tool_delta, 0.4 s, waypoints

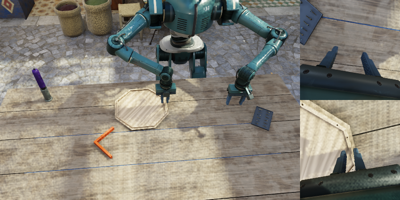R 90 1015 903, 0 100 -1, 100 0 8, 20. L 463 953 837, -1 100 0, -100 -1 -1, 62. Base. Camera 1064, 0 75 67, 100 0 0

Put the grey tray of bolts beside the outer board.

R536466455500501550508 L512418509500500526548 B500500500
